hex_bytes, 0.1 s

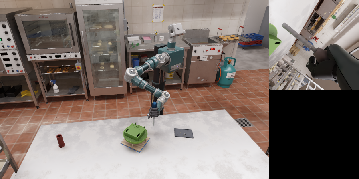R 66 806 1035, -95 10 -30, 31 15 -94, 0, tips 35 63 103, 20 36 70, 6 34 70, -9 30 66, -21 29 64. Base. Camera 1069, -1 50 87, 100 2 0

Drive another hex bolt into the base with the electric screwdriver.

82F8456E37647E37EEFFF800800800800800800800800800800800800800800800800800800
